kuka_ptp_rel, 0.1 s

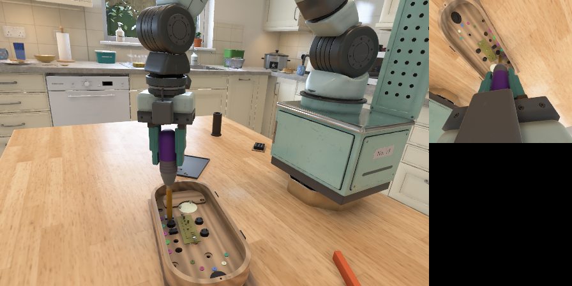R joints 11 39 15 111 -16 34 -44, 450 -22 167, -2 1 -100, 85 -52 -3, 34. Camera 606 414 370, -47 -81 -35, -87 48 7

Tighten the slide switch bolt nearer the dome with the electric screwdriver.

PTP_REL {A1 1.54, A2 1.59, A3 1.16, A4 -2.78, A5 1.11, A6 3.18, A7 -1.95}
GRIP(0.0)
